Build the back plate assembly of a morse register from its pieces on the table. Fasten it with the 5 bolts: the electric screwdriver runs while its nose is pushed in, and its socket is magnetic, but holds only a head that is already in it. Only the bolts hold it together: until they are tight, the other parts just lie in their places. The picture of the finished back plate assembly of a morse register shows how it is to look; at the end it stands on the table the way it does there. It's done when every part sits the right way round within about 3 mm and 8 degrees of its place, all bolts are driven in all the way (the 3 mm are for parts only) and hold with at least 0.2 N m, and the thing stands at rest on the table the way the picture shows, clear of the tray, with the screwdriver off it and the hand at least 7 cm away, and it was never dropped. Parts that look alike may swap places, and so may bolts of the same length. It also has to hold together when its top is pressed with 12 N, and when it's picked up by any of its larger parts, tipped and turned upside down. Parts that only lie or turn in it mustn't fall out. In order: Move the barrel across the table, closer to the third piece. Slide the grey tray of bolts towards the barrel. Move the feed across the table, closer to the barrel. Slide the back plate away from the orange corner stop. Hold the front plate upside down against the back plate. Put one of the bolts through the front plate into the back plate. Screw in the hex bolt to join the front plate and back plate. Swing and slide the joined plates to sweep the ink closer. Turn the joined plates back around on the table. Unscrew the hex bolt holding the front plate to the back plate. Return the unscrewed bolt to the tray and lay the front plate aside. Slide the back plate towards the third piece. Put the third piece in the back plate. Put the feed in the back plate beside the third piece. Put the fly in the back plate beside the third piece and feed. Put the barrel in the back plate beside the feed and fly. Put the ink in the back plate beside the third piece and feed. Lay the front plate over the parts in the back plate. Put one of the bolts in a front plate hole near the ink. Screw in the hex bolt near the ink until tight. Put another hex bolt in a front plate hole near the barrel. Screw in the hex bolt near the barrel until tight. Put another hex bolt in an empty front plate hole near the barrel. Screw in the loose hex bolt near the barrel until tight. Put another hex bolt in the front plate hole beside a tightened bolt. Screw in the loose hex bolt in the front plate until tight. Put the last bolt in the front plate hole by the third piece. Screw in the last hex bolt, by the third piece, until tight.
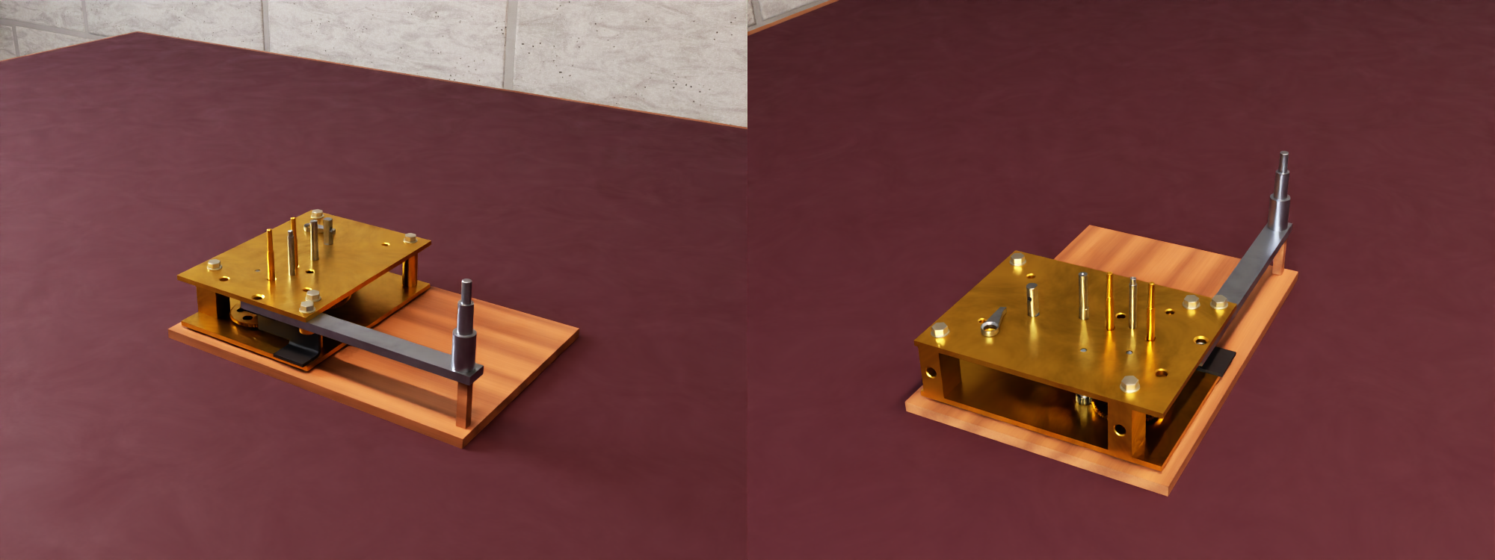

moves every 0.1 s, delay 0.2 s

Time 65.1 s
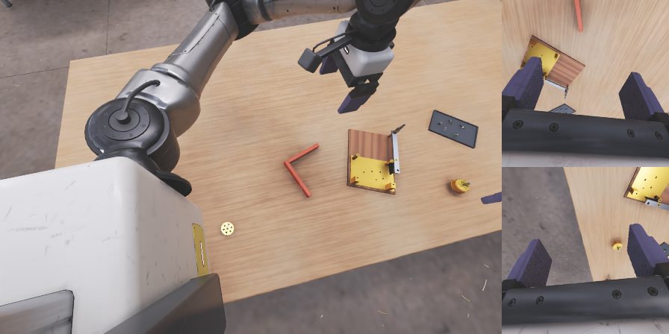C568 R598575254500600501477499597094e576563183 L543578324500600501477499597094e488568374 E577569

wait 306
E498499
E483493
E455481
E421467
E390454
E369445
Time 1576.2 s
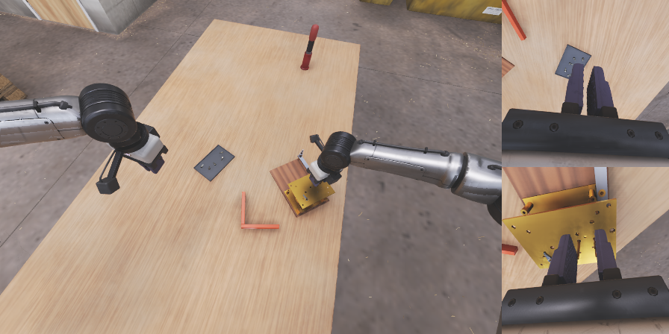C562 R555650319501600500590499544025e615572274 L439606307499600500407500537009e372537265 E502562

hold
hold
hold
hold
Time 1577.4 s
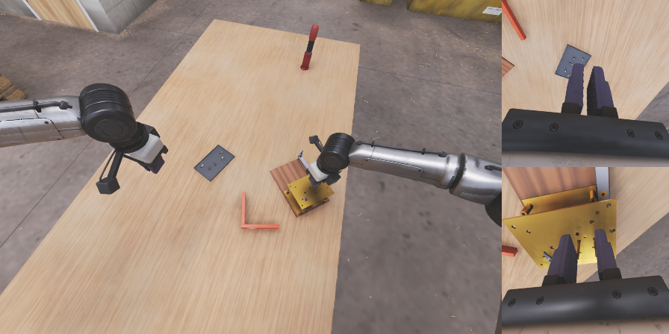C562 R555651319501600500590499544025e615573274 L439606307499600500407500537009e372537265 E502562

hold
hold
hold
R500499500
R500499499
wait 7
R500500500 L500501500
R500501500 L500502500
R500502500 L500503500
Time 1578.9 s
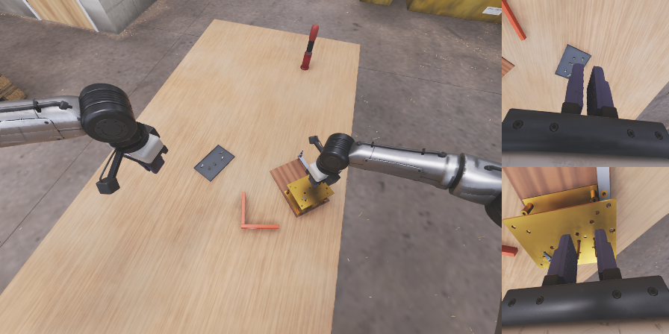C562 R554651318501600500590499544025e615573274 L439606307499600500407500537009e372537265 E502562

hold
hold
hold
hold
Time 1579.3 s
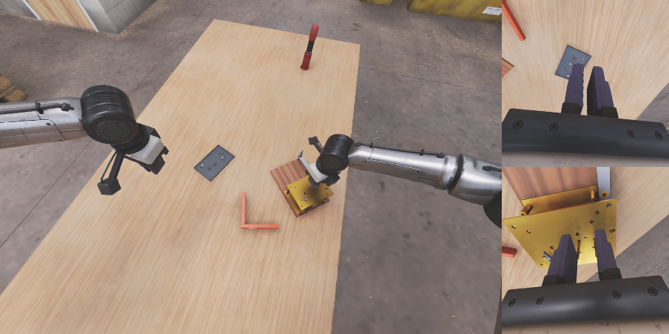C562 R554652318501600500590499544025e615573274 L439607307499600500407500537009e372537265 E502562

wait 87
R500499501499501501500
R501499501499503501500
R501499501500502500500
hold
hold
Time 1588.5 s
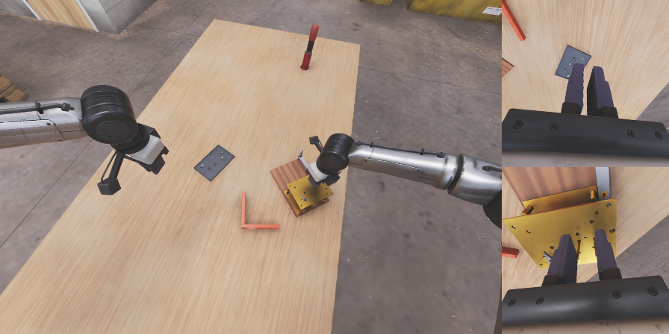C562 R555652319501600500591500541025e615574274 L439607307499600500407500537009e372537265 E502562

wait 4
R500501500 L500502500
R500502500 L500503500
R500502500 L500503500
hold
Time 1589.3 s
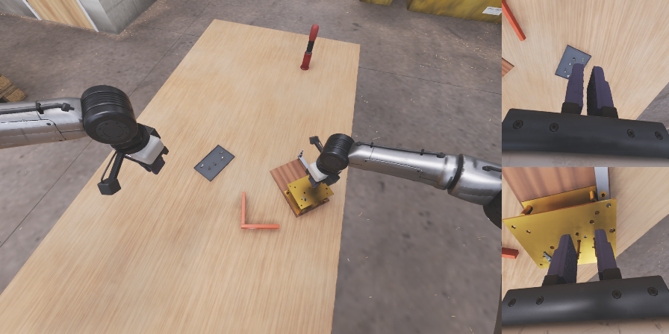C562 R555652319501600500591499541025e615574274 L439607307499600500407500537009e372537265 E502562

hold
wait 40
R500500500
R499502499500498501500
hold
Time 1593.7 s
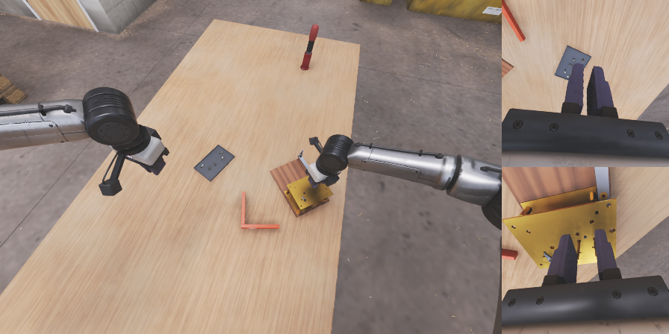C562 R555653319501600500591499541025e615574274 L439608307499600500407500537009e372538265 E502562

hold
hold
hold
hold
hold
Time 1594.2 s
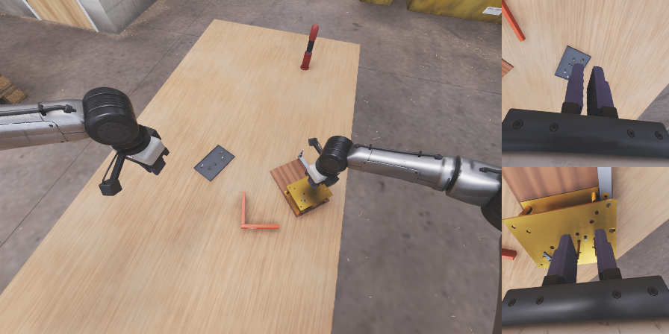C562 R554654318500600500590500543025e615575274 L439608307499600500407500537009e372538265 E502562

hold
R500501500 L500502501
R500503500 L500504500e500506499
R500503500 L500504500
hold
R500498501
hold
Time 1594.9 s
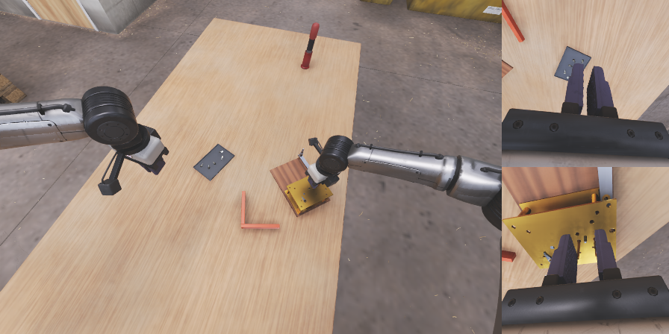C562 R554653318500600500590500543025e615574274 L439607307499600500407500537009e372537265 E502562

hold
hold
hold
hold
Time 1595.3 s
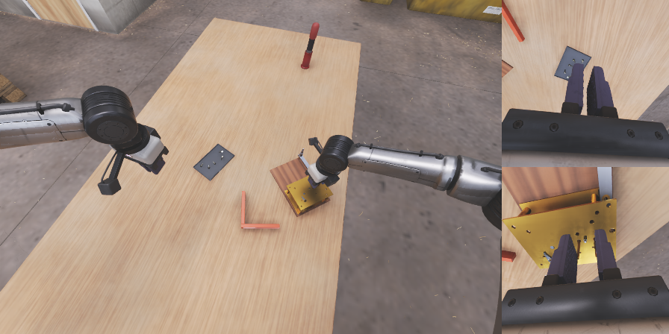C562 R554653318500600500590500543025e615574274 L439607307499600500407500537009e372537265 E502562

hold
hold
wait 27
R500501500
R500505499
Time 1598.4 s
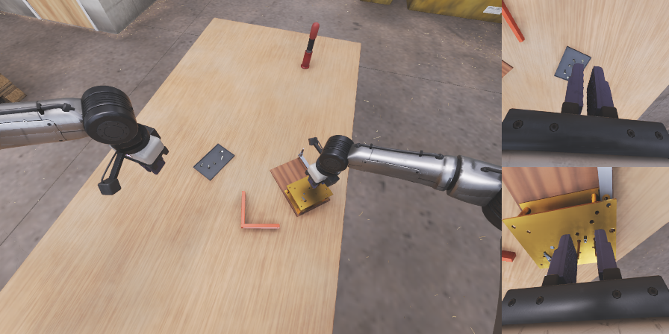C562 R554653318500600500590500543025e615574274 L439607307499600500407500537009e372537265 E502562

R500507498
R500506499
R501503500
R501501500
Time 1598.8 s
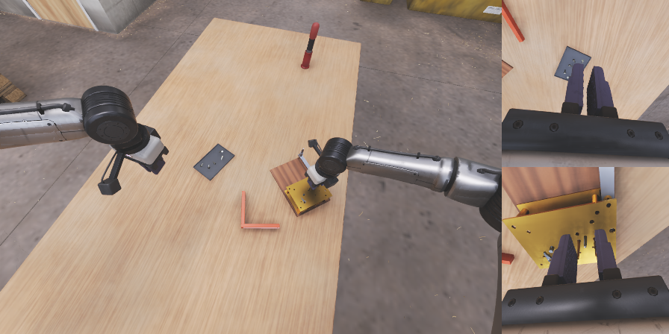C562 R554656318500600500590500543025e615575274 L439607307499600500407500537009e372537265 E502562

hold
R500499500
hold
hold
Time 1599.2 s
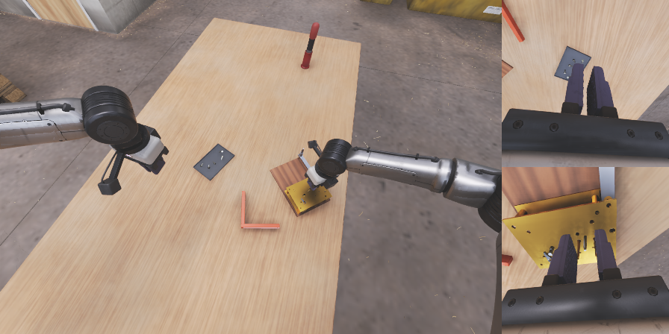C562 R555656318500600500590500543025e615576274 L439607307499600500407500537009e372537265 E502562

hold
hold
R500499501
R500499502
hold
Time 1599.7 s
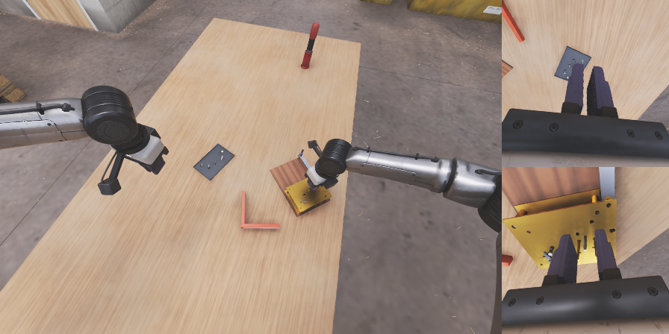C562 R555656318500600500590500543025e615576274 L439607307499600500407500537009e372537265 E502562

hold
hold
hold
hold
